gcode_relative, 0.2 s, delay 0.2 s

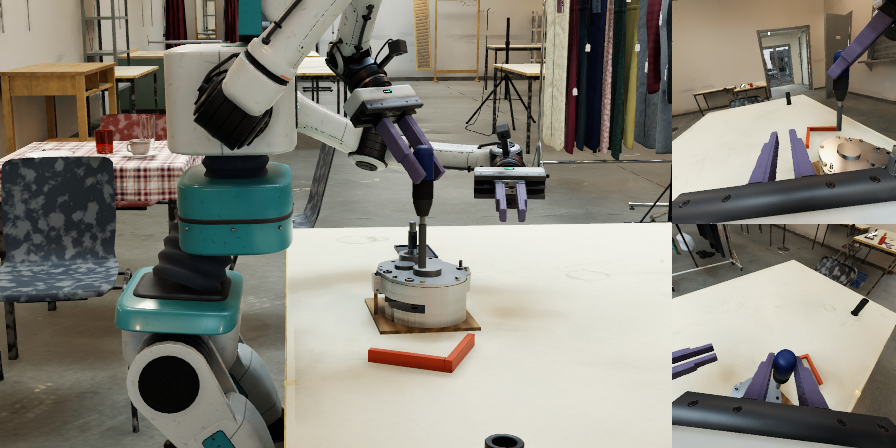R 354 -145 268, 45 -54 -71, -77 -64 0, 34. L 516 -56 180, -17 -96 -20, -99 17 0, 20. Base. Camera 140 -1693 519, 4 98 -21, 100 -4 -1

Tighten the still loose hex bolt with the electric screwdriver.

T1 G91 G1 X0.1 Y-0.1 Z0.7 A0.0 B0.0 C0.0 S24.2
